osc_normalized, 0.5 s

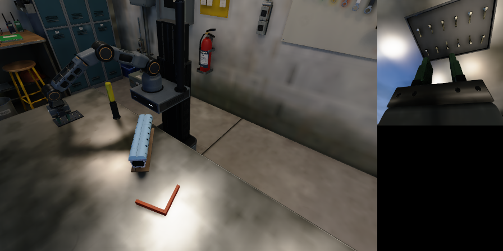R 632 -121 799, -1 -17 -99, -100 9 0, 38. Base. Camera 835 1017 1476, -60 -51 -62, -66 75 2

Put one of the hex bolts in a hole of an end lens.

[0.031, 0.037, -0.027, 0.027, 0.005, 0.067, 0.76, 0.000, 0.000, 0.000]
